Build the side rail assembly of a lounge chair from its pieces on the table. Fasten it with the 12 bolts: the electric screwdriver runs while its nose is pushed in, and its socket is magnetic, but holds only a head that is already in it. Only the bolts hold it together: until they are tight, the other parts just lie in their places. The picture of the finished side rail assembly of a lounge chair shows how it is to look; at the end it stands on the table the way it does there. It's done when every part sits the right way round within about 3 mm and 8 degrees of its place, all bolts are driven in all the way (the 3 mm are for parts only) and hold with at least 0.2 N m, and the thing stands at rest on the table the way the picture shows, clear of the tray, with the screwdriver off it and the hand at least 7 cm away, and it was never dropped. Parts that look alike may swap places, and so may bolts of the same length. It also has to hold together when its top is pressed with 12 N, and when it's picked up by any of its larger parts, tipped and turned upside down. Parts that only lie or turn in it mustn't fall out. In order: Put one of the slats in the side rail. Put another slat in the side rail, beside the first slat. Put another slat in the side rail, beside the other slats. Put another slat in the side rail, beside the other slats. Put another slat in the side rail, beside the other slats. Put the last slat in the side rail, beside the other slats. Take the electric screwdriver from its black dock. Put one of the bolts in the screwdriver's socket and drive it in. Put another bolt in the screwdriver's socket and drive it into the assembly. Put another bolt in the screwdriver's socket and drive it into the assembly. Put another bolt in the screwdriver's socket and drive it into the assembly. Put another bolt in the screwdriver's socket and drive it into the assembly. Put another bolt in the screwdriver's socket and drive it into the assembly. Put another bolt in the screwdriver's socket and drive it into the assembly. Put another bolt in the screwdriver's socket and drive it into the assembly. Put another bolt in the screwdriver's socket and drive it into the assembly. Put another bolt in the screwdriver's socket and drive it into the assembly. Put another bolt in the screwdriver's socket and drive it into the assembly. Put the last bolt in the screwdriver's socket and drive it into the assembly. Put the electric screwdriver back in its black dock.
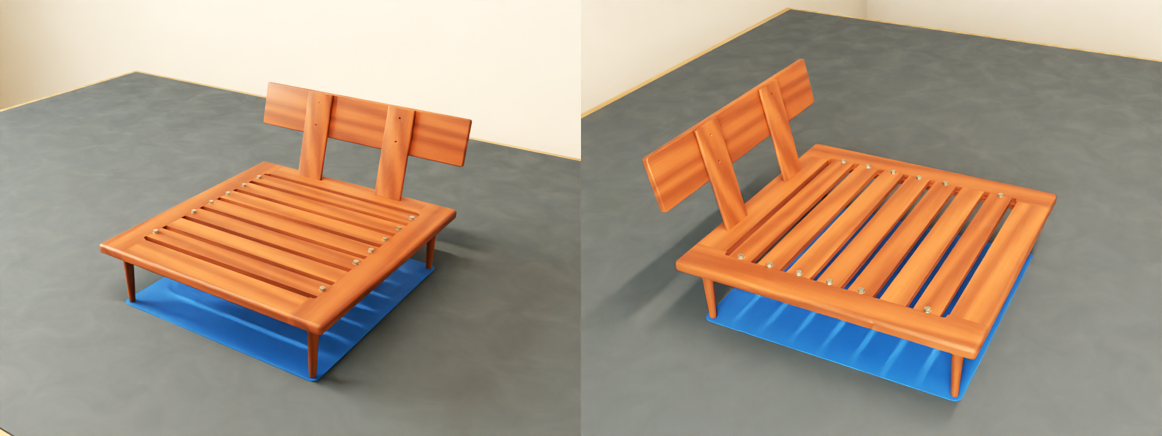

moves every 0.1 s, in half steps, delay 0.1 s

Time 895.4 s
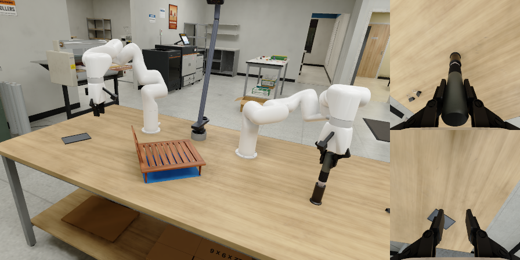C523 R375611546500600500483500401040e391543651 L635618452499600499443500582032e653583552

L500504500
L500502500
L500500500
hold
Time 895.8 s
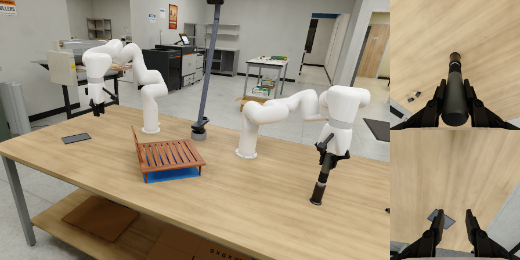C523 R375611546500600500483500401040e391543651 L635619452499600499443500582032e653583553

hold
hold
hold
L500500500500500500528
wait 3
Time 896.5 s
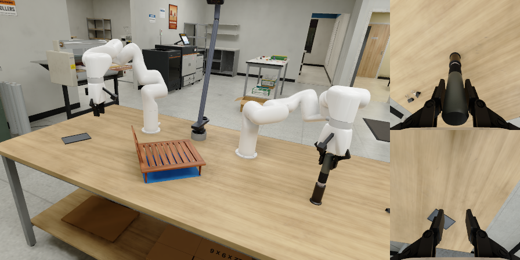C523 R375611546500600500483500401040e391543651 L635619452498600499442500582041e653583553

hold
hold
hold
hold
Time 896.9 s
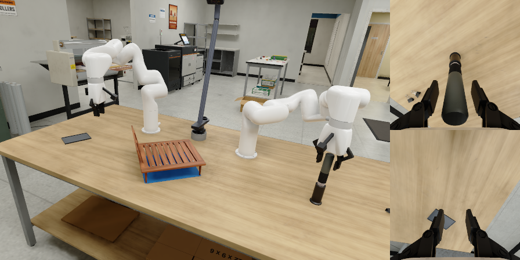C523 R375611546500600500483500401040e391543651 L635619452499600499442500582060e653583553

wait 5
L500498500
L500494498
L500482498
L500472500e499494494
L500454502
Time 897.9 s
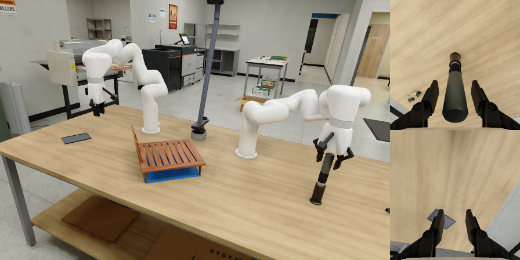C523 R375611546500600500483500401040e391543651 L635618452498600499443500582060e653583552

L501444506500500500500
L503428504
L504426503
L500438500e490472485
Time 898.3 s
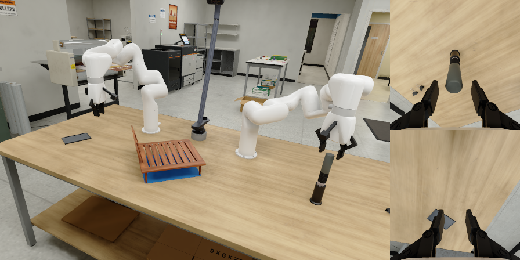C523 R375611546500600500483500401040e391543651 L636605453499600498442501582060e651577551

L498460500
L500482500
hold
hold
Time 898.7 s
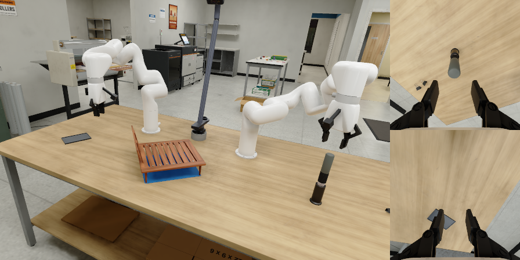C523 R375611546500600500483500401040e391543651 L635596453499600498443500582060e650573549

hold
hold
hold
hold
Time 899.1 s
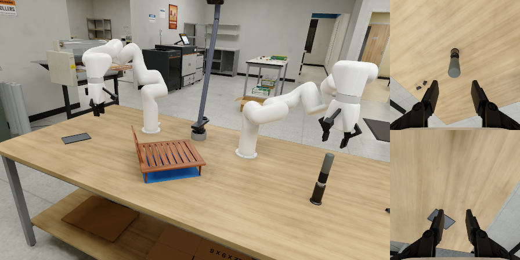C523 R375611546500600500483500401040e391543651 L635596453499600499443500582060e649573549

hold
hold
hold
hold
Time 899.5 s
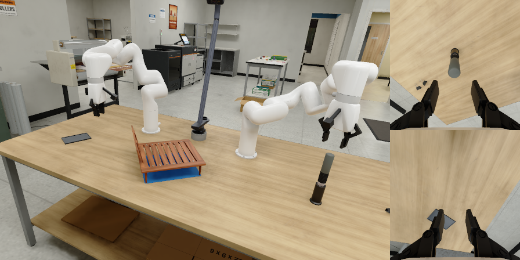C523 R375611546500600500483500401040e391543651 L636596453499600499442500582060e649573549

done
